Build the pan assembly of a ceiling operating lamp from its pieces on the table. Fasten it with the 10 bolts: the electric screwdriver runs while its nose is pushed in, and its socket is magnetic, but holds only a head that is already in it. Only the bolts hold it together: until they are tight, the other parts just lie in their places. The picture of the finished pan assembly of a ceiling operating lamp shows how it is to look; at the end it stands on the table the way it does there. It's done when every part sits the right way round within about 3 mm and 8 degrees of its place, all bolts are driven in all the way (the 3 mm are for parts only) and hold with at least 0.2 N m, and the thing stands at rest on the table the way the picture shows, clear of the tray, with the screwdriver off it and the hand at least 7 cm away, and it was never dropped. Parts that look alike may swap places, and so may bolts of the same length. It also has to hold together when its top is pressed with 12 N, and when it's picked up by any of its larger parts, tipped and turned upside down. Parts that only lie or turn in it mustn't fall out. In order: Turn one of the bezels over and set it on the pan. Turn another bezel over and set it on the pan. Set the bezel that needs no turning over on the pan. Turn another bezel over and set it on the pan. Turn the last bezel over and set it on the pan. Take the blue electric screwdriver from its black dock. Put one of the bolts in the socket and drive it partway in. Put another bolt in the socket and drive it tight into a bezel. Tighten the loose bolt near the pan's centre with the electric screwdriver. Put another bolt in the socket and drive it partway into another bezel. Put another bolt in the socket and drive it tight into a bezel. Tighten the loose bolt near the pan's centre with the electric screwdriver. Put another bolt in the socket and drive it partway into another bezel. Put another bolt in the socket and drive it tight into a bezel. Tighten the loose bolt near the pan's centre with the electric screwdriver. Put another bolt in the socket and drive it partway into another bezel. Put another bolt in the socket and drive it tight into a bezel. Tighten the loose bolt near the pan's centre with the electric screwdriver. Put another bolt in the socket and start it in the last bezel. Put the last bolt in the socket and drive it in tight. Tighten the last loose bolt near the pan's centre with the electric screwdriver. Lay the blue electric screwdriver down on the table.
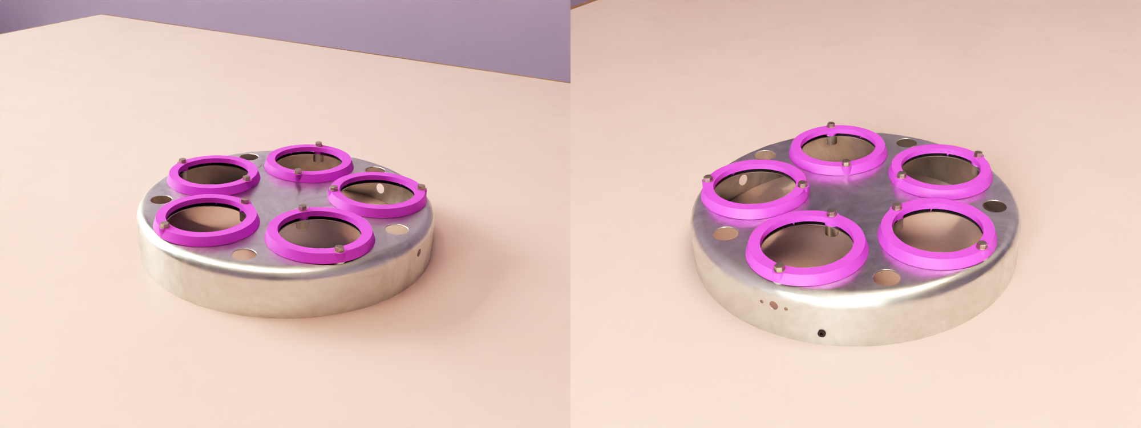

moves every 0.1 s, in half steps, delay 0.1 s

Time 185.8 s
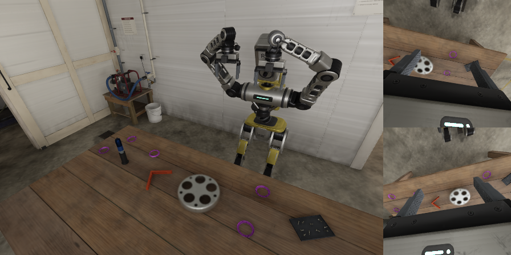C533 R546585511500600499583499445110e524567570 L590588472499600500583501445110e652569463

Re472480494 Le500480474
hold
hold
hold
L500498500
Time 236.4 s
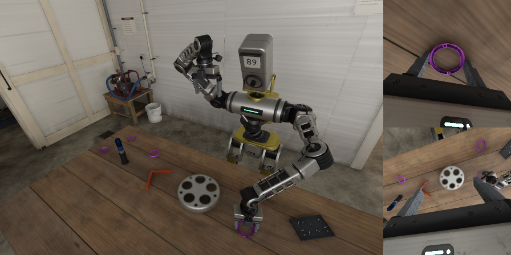C533 R517587454511599498578490438110e486566514 L549712367500600500598500481074e610622383

R541516478501526468500e480518492
R545514478505530463500
R550508477506534458500
R555504474510538453500
R556498473516542449500e476530489
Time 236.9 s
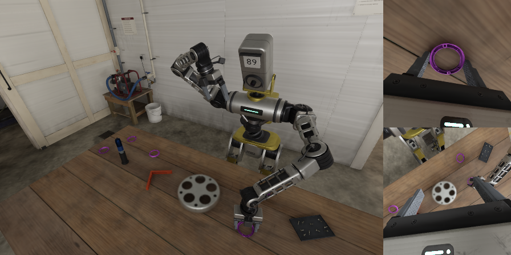C533 R529591448542591493551470419110e481570513 L549712367500600500598500481074e610622383

R556492473523544444500
R553482472530548440500
R550472470539550436500e474534493
R544466464546550432500
R532460458555552428500e472542494
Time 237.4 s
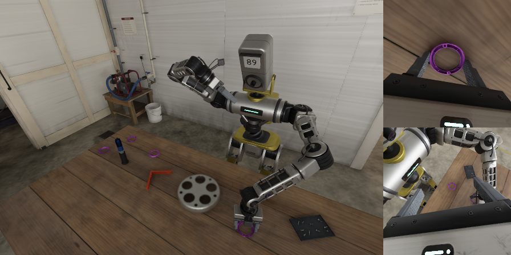C533 R544586440580559487497483401110e475579510 L549712367500600500598500481074e610623383

R518456455565552424500
R503456450573550421500
R488460441579546417500e474544500
R472466435585544415500
R454478430591540412500e476548504
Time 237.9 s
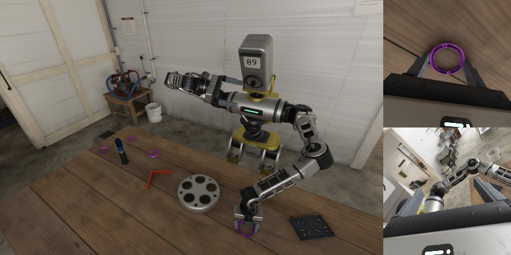C533 R545575426594507467469560426110e468589510 L549712367500600500598500481074e610622383

R440492427594538407500
R422510422597536403500e482550509
R407530420597538400500
R393552424597540396500
R390578434596540394500
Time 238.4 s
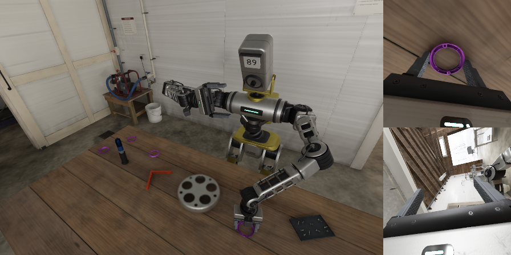C533 R525578406566479428535593506110e464601513 L549712367500600500598500481074e610623383

R389604448593540394500
R396628465588542394500e489550517
R409646488587544395500
R425650506582546403500
R451646520577544421500
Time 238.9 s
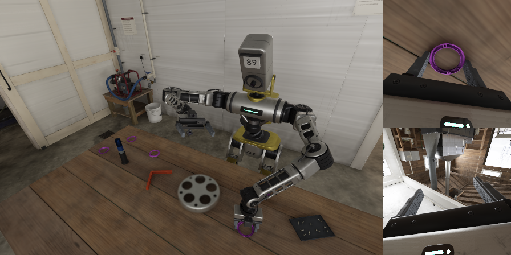C533 R498610397522510403598501522110e461613518 L549712367500600500598500481074e610623383

R477632527570540439500
R498614533565534457500
R509600539562530467500e500504474
R513590549561528472500
R515584559558526479500e501504476
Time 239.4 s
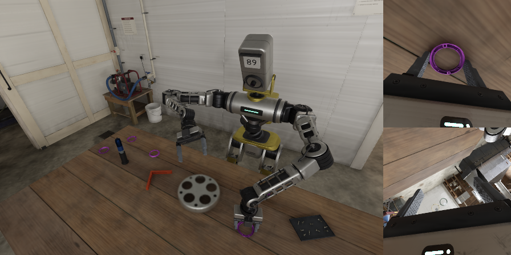C533 R495641406507560420586456474110e461614514 L549712367500600500598500481074e610622383

R517574566556524483500 Le504508499
R518562567553522487500e502506477
R516552568551520490500
R514542569546518494500
R512530566543516496500e502502484
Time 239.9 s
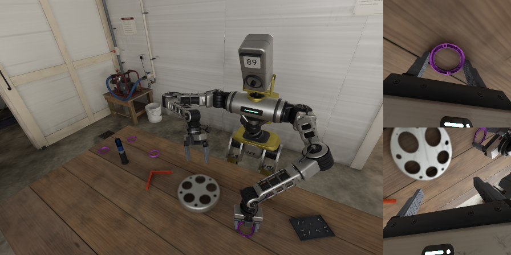C533 R500659424504590457570467437110e462615509 L549712367500600500598500481074e611624383

R510526563539514498500 Le496494501
R508520557535510499500e502506484
R507512551530508502500
R505510544525508502500
R503506537521506503500e501504490
